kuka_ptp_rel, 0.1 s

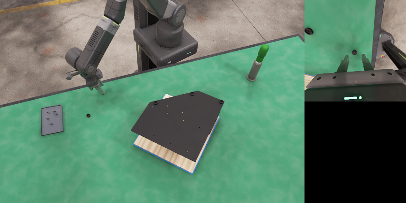R joints 72 49 77 11 67 -149, 187 -476 40, 9 28 -96, -95 31 0, 40. Torso joints 380. Camera 996 -699 1057, -49 31 -81, 53 85 0

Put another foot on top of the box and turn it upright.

PTP_REL {A1 0.02, A2 0.24, A3 -0.15, A4 0.00, A5 -0.08, A6 -0.04}
